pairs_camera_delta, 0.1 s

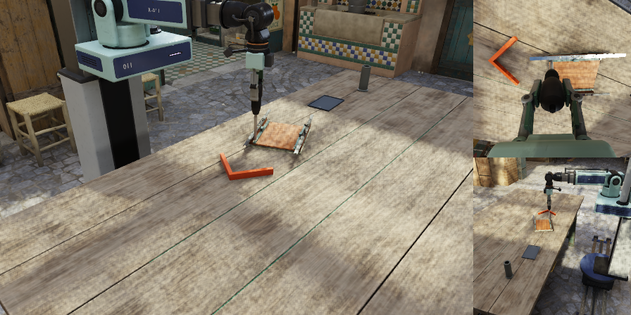R 62 -199 1204, 0 87 50, 32 -47 82, 37. Base. Camera 610, 0 -87 -50

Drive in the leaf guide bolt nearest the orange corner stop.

position x=+0 y=+3 z=+2 rotation rx=+0.1 ry=+0.0 rz=-0.1 grip=-37 | base forward=+0 left=+0 turn_left=+0.0
